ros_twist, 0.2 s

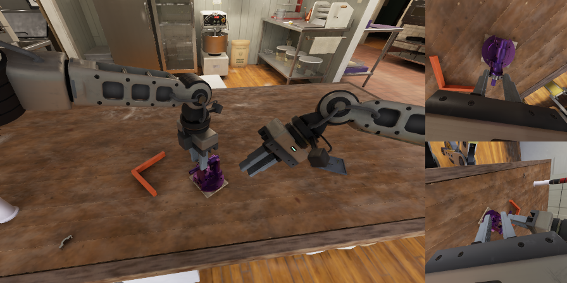R 378 -130 165, 0 71 -71, 1 71 71, 22. L 461 -17 116, 0 -1 -100, -85 -52 0, 31. Base. Camera 124 -11 475, 75 -10 -65, -13 -99 0

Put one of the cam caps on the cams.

right_twist: {linear: {x: 0.000, y: 0.000, z: 0.000}, angular: {x: 0.00, y: 0.00, z: 0.00}}
right_gripper: {position: 0.022}
left_twist: {linear: {x: 0.005, y: -0.001, z: -0.022}, angular: {x: 0.00, y: 0.00, z: 0.00}}
left_gripper: {position: 0.001}
cmd_vel: {linear: {x: 0.000, y: 0.000}, angular: {z: 0.00}}
